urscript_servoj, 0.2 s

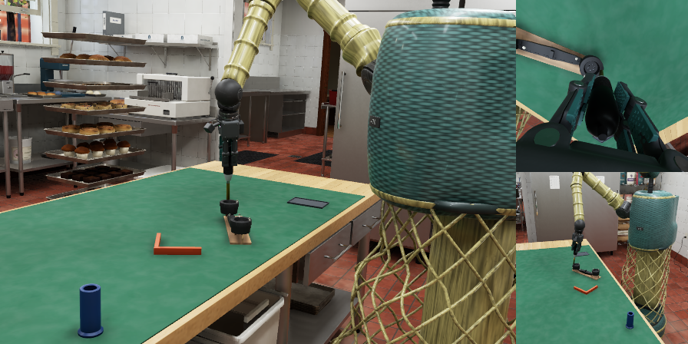R joints 147 37 -1 130 -83 -46 51, 514 -435 223, -7 -27 -96, 8 -96 27, 32. Torso joints 732. Base. Camera 775 1249 523, -21 -96 -20, -98 20 5
servoj([2.5698, 0.6461, -0.0174, 2.2703, -1.4489, -0.8111, 0.8857])
rq_move(182)
set_torso([0.732])
set_base([0.000, 0.000, 0.0000])

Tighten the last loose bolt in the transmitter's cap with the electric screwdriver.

servoj([2.4899, 0.5284, 0.0382, 2.2694, -1.4595, -0.8519, 1.0030])
rq_move(204)
set_base([0.000, 0.000, 0.0003])
